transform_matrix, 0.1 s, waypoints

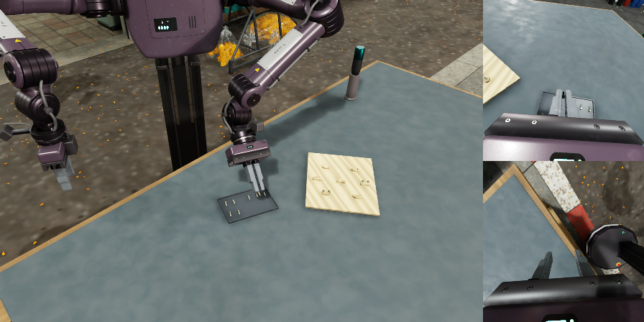R 504 -331 156, 0 0 -100, -100 0 0, 44. L 563 133 73, 76 9 -65, 21 -97 10, 6. Base. Camera 1271 -79 772, -75 18 -64, 24 97 -1
right matrix: -0.002 -1.000 0.001 0.504 -1.000 0.002 0.002 -0.331 -0.002 -0.001 -1.000 0.156; gripper: 0.044
left matrix: 0.621 0.208 0.756 0.563 0.211 -0.973 0.094 0.133 0.755 0.101 -0.648 0.073; gripper: 0.006
base: 0.000 0.000 0.000

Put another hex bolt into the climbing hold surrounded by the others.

right matrix: -0.008 -1.000 0.001 0.504 -1.000 0.008 0.004 -0.332 -0.004 -0.001 -1.000 0.155; gripper: 0.045
left matrix: 0.593 0.175 0.786 0.565 0.145 -0.983 0.110 0.113 0.792 0.049 -0.609 0.063; gripper: 0.000
